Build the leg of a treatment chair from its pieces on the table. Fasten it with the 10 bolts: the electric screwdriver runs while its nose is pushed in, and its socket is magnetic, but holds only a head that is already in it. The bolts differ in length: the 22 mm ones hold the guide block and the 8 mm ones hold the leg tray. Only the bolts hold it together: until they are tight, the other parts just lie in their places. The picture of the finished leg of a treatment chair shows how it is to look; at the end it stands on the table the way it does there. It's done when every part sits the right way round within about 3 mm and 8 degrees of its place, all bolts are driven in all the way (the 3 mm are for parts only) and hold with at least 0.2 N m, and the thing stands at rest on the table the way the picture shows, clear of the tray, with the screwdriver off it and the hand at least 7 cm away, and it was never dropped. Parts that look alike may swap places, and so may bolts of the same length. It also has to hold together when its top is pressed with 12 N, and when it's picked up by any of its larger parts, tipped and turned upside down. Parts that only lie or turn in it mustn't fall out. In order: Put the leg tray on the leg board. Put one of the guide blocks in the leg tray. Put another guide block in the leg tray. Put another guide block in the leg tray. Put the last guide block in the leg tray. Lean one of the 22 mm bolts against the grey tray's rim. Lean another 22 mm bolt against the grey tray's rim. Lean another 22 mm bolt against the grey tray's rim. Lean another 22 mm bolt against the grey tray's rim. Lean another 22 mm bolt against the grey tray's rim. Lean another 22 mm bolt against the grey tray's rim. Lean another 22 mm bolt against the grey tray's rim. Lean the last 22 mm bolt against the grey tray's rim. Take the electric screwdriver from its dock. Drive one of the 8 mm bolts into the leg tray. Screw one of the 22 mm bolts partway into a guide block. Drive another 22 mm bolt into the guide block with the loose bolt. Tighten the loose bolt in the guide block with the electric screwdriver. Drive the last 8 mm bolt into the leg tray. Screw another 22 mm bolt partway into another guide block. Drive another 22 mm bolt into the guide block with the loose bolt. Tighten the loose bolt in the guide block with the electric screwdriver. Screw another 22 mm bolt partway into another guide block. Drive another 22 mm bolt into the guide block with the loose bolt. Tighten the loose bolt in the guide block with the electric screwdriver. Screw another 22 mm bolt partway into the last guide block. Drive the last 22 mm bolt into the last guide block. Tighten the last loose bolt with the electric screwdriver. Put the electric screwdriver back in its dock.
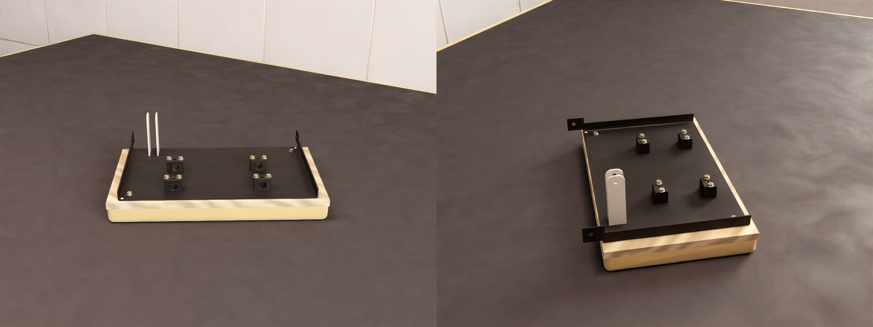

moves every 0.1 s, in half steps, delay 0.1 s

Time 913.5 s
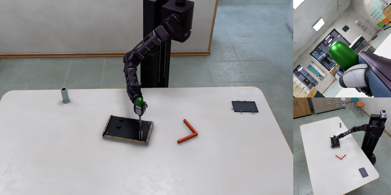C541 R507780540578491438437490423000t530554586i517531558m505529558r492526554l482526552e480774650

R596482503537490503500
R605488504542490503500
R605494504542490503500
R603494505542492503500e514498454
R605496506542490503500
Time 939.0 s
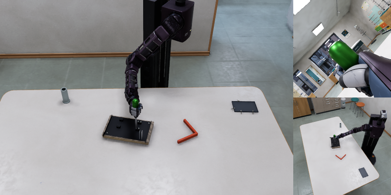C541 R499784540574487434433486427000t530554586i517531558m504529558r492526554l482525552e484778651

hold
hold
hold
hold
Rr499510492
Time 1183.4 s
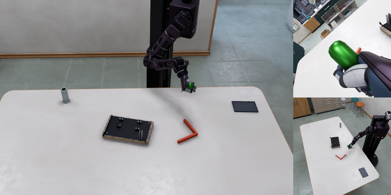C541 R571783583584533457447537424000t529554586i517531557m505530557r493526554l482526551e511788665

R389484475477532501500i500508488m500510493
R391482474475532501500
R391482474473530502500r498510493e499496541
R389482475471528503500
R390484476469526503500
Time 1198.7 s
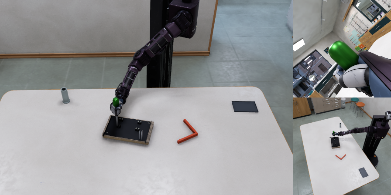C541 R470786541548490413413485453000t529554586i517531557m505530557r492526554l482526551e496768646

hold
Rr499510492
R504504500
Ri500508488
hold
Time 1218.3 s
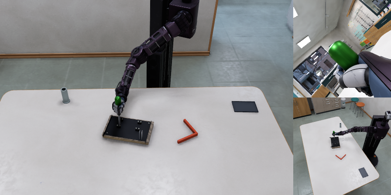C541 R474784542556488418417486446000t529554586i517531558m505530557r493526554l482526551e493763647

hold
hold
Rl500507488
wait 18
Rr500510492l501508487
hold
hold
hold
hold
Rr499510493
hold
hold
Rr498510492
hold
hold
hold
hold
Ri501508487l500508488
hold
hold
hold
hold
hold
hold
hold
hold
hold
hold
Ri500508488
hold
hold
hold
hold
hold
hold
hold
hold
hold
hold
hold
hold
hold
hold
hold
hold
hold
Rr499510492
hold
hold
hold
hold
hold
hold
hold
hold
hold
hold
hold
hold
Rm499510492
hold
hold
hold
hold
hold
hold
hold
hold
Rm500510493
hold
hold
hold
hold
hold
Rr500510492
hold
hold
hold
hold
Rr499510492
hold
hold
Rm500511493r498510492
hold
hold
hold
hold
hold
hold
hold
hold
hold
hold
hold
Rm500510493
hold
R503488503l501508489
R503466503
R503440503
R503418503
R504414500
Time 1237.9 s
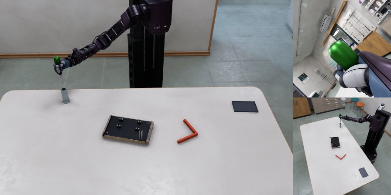C541 R378766605514489402402486488000t529554586i517531557m504530557r492526554l482526551e430777707

R504534494
R503542497
R504550499
R504558499
R502562499m500510493l500507488
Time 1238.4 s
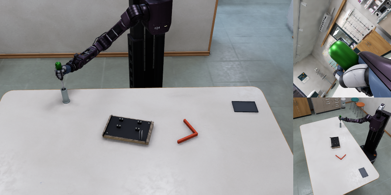C541 R378775604514489402402486488000t529554586i517531557m504530557r492526554l482526551e431778706

R503562501
R503560501
R504554500
R504544500
R503526501
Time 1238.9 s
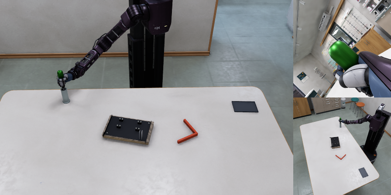C541 R378790604514489402402486488000t529554586i517531557m505530557r492526554l481526551e432779702

R502508499r499510492
hold
hold
hold
R503498501
R503502501
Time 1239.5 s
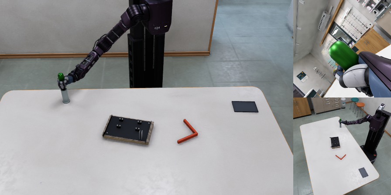C541 R378794604514489402402486488000t529554586i517531557m505530557r492526554l481526551e432779701

R503504501i500508487
R502504499
R502502499l501508487
R503502501
R503502501
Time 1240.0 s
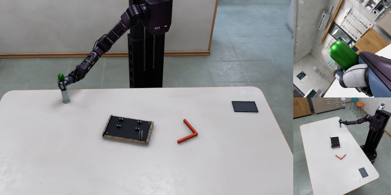C541 R378795604514489402402486488000t529554586i517531557m505530557r492526554l482526551e432779700

R503502501
hold
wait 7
R503500501498500501500t499501500i500502499m500504497r499503497l500504496
Rt499493507i500499512m500501502r499503500
Rt498478516i501509535m500509526r499502514l500501503
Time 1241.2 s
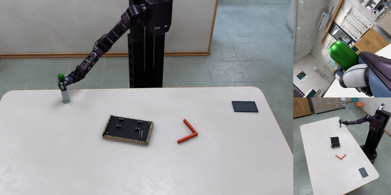C541 R378796603514488402402486488000t529554586i517531558m505529558r492526554l482526552e432779700

Rt493454518i502537546m499530542r498523541l499508524
R502500499t485447511i502553536m498557542r496551546l497534537
R502498499500500500500t487461504i502549514r498560533l496559528
Rt490475498i499528499m500529507r499541510l496555510
Rt495489498m500514500l497530497
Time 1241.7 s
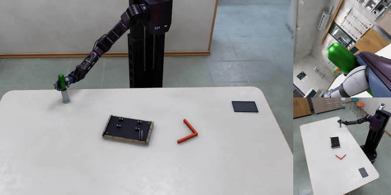C541 R378796604514489402402486488062t518502606i519577607m503576606r489567604l480554591e432779700

Rt497493498i499505498r500509498l500510495
Ri500502499m500505499r500507499l500504498
R504498511
R503500529l500501500
R497502548l500501500
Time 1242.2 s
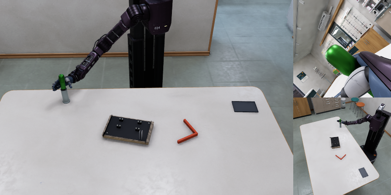C541 R378796605514489402402486488081t513490603i518589604m503589605r489590602l476588586e432779701

R494504560500500500500
R489504571
R486504574
R485502570
R488502558
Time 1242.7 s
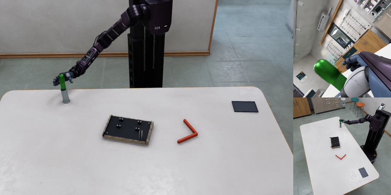C541 R376797619514489402402486488081t513489603i518589604m503589605r489590602l477587586e431777713

R495502536
hold
hold
hold
hold
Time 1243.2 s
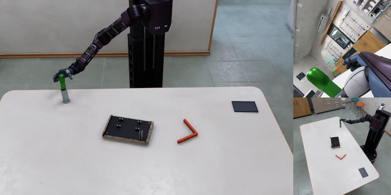C541 R374797627514489402402486488081t513489603i518589604m503589605r489590602l477587586e430775718

hold
hold
hold
R502498499
hold
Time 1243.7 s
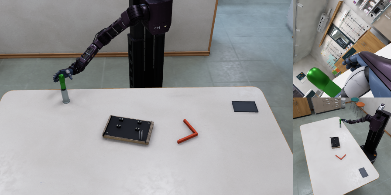C541 R374797627514489402402486488081t513489603i518589604m503589605r489590602l477587586e430775718

hold
hold
hold
hold
hold
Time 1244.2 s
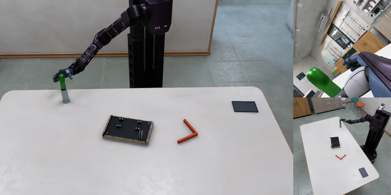C541 R374797627514489402402486488081t513489603i518589604m503589605r489590602l477587586e430775718

done
